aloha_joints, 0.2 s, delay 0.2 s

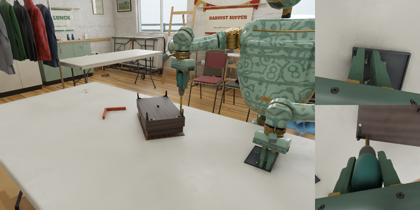R joints 80 52 -61 103 132 -134 -68, 490 -287 247, 1 0 -100, -27 -96 -1, 34. L joints 54 23 -64 87 74 -103 82, 520 116 18, 18 -1 -98, -8 -100 0, 11. Torso joints 311. Base. Camera 1269 240 515, -70 -61 -36, -65 76 -1
[0.943, 0.398, -1.118, 1.512, 1.294, -1.794, 1.423, 0.10, 1.403, 0.908, -1.072, 1.797, 2.295, -2.336, -1.187, 0.31, 0.311, 0.000, 0.000, 0.000]

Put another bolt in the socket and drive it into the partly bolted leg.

[0.944, 0.397, -1.118, 1.509, 1.293, -1.794, 1.422, 0.04, 1.395, 0.907, -1.075, 1.798, 2.288, -2.334, -1.188, 0.00, 0.310, 0.000, 0.000, 0.000]
